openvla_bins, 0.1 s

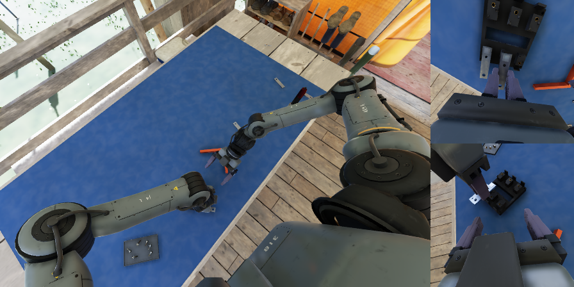R 3 134 762, -54 72 43, -68 -68 27, 94. L -34 239 744, 5 31 95, 13 -94 30, 19. Base. Head -43 69. Camera 866, 0 -36 -93

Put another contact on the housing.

128 128 128 128 128 128 254 129 130 135 126 126 131 21 128 128 128 128 128
